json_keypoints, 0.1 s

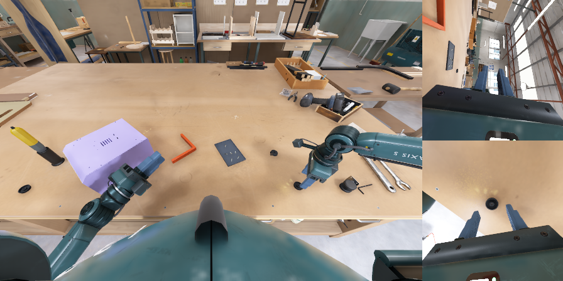R 375 -353 63, -1 0 -100, 87 -50 -1, 58. L 389 173 170, 76 -63 18, -14 11 98, 22. Base. Head 0 46. Camera 110 0 542, 69 0 -72, 0 -100 0
{"right": {"points": [376.0, -353.1, 182.5, 341.2, -333.1, 62.9, 408.6, -372.2, 62.1]}, "left": {"points": [298.4, 249.0, 149.0, 386.3, 175.8, 190.9, 392.1, 171.1, 149.9]}, "base": [0.0, 0.0, 0.000], "head": [0.001, 0.803]}

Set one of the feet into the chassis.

{"right": {"points": [376.3, -352.3, 181.7, 341.8, -333.1, 61.8, 409.3, -372.1, 61.6]}, "left": {"points": [298.6, 249.1, 149.0, 386.5, 175.9, 190.8, 392.2, 171.2, 149.9]}, "base": [0.0, 0.2, 0.000], "head": [0.002, 0.801]}
